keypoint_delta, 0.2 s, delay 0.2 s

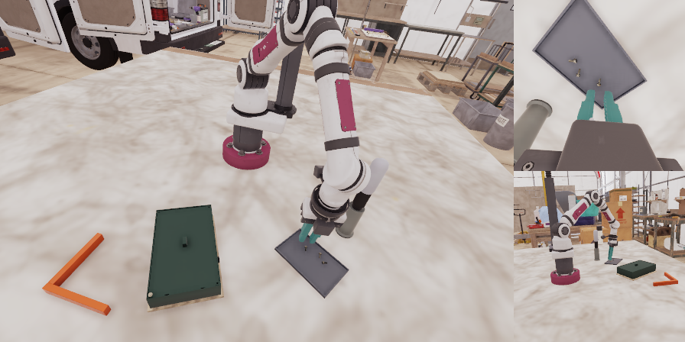R 169 463 344, 1 98 19, -100 -1 8, 14. Camera 1258, 6 62 78, 99 -10 0

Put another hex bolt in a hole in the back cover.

R506494528492506442493505450
